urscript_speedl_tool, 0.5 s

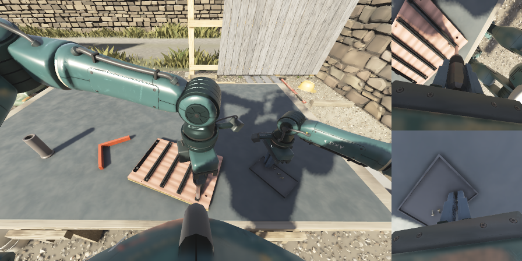R 288 494 340, 0 100 -1, -9 1 100, 6. L 9 332 199, 1 100 0, 20 0 -98, 30. Base. Head 0 43. Camera 510, 0 68 73, 100 0 0

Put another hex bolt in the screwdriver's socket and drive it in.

speedl(in_tool([0.044, -0.018, -0.001, 0.00, 0.00, 0.00]), a=5) # right
rq_move(240) # right
speedl(in_tool([0.000, 0.000, 0.000, 0.00, 0.00, 0.00]), a=5) # left
rq_move(255) # left
set_base([0.000, 0.000, 0.000])
set_head([0.00, 0.00])
